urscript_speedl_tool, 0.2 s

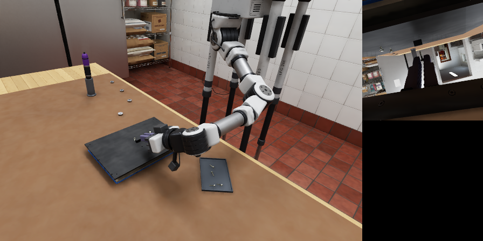R -98 451 610, -70 41 59, -65 -4 -76, 6. Base. Camera 529, 3 52 85, 100 -6 0

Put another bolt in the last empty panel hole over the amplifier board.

speedl(in_tool([0.046, 0.012, 0.034, 0.08, -0.08, 0.03]), a=5)
rq_move(247)
set_base([0.000, 0.000, 0.00])
